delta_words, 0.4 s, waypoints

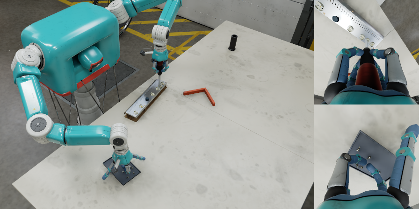R -134 1070 697, 4 100 -6, -52 7 85, 4, tips 0 -9 112, 94 0 110, 0 8 111, -93 0 111. L 18 929 1213, -1 100 2, -78 -2 63, 22, tips 0 19 121, 18 0 120, 0 -17 120, -18 0 121. Base. Camera 1091, 0 70 71, 100 0 0

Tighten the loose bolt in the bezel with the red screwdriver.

R right 0 open 1t500500500i502500498m500500500r497500497 L down 3 near 1 close 15t500479487i470504479m502527482r529504480 B500500500
